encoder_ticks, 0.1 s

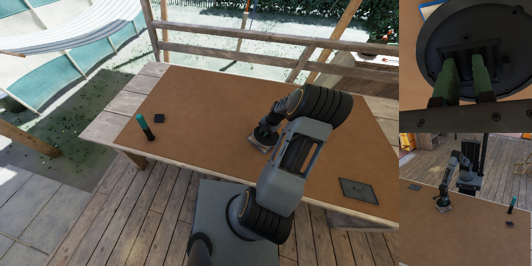R joints 18 40 100 0 40 -153, 511 -144 75, 0 0 -100, -70 -72 0, 19. Torso joints 480. Base. Head 8 56. Camera 10 176 736, 55 8 -83, 14 -99 0
2249,2508,3183,2044,2500,302,19,480,0,0,2048,2137,2685

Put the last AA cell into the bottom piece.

2250,2505,3183,2044,2504,302,28,480,0,0,2048,2137,2685
